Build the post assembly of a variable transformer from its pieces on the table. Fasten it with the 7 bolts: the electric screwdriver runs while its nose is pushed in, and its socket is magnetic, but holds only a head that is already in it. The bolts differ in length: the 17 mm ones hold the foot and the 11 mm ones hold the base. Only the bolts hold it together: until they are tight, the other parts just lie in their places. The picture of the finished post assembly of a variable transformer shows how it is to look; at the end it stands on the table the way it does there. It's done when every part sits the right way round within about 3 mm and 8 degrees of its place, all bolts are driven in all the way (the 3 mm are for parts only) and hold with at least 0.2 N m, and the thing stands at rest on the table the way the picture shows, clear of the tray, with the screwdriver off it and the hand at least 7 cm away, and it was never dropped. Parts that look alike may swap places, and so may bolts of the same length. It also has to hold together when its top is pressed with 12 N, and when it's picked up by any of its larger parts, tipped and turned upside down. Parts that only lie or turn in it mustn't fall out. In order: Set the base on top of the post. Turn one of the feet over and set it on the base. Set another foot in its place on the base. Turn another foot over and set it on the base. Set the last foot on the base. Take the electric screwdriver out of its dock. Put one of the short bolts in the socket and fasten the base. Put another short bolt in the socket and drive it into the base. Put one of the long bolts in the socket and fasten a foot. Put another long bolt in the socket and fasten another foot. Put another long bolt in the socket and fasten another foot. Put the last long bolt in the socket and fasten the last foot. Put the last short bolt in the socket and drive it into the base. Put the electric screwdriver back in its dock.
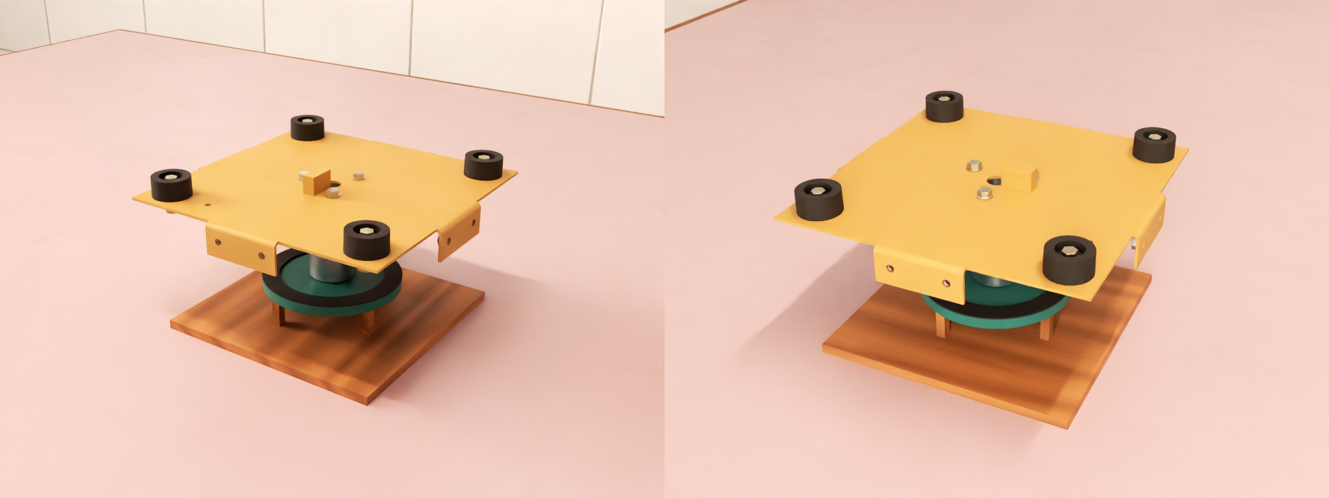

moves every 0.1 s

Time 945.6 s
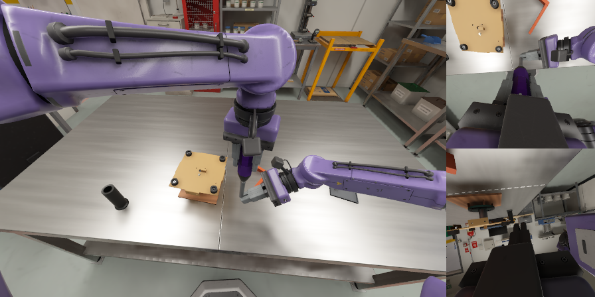C545 R512618316412546487515501401003e621561276 L511576316501600500593499463034e438515274 E497545

L499500500500526500500
L500499500500526500500
L500499499500526500500
L500499499499526501500
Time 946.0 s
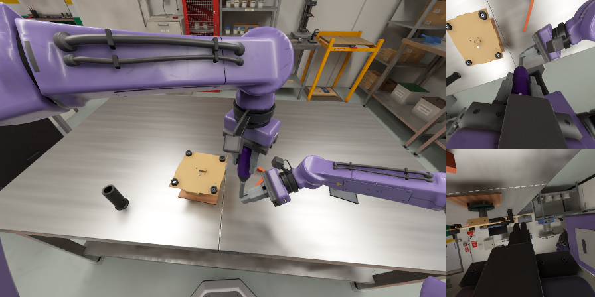C545 R512618316412545487515501401003e622562276 L512577316501600500579499438034e435517278 E497545

L499499500499526501500
L499499500499526500500e494510513
L499499500499526500500
L499499500500526500500
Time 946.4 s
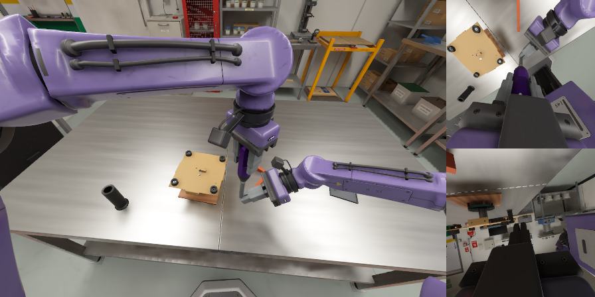C545 R512618316412546487515501401003e622562276 L512577316501600499559499419034e434520281 E497545

L499499500500526501500
L500499499499524501500
L500500499500518501500
L499500499500512500500
